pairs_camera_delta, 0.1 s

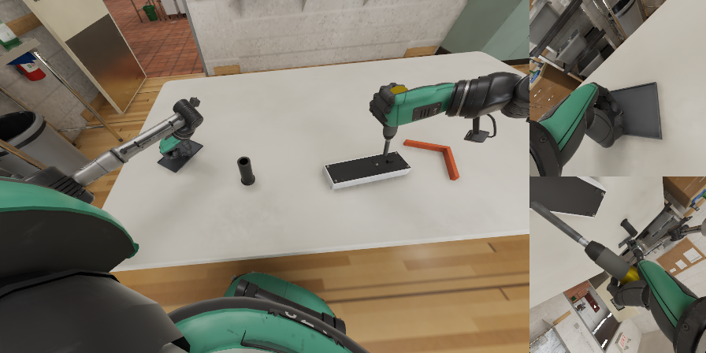R 260 -189 420, -31 -69 66, -81 56 21, 0, tips 35 61 104, 20 35 71, 5 35 71, -9 30 65, -21 30 63. L -310 -76 665, 3 57 82, 100 1 -4, 1, tips 18 -35 106, 19 -59 108, 7 -43 74, -10 -40 66, -21 -39 60. Base. Head 20 46. Camera 486, -6 -57 -82

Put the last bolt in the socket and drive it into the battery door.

R: position x=+0 y=+0 z=-1 rotation rx=-0.3 ry=+0.2 rz=-0.1 thumb thumb_x=-1 thumb_y=+3 thumb_z=-1 index index_x=+1 index_y=+8 index_z=-16 middle middle_x=-1 middle_y=+10 middle_z=-16 ring ring_x=-2 ring_y=+13 ring_z=-13 little little_x=-1 little_y=+10 little_z=-16 | L: position x=+0 y=+1 z=+1 grip=+1 thumb thumb_x=+0 thumb_y=+0 thumb_z=-1 index index_x=+0 index_y=+0 index_z=+0 middle middle_x=+0 middle_y=+0 middle_z=+0 ring ring_x=+0 ring_y=+0 ring_z=-1 little little_x=+0 little_y=+0 little_z=+0 | base forward=+0 left=+0 turn_left=+0.0 | head pan=+0.0 tilt=+0.1
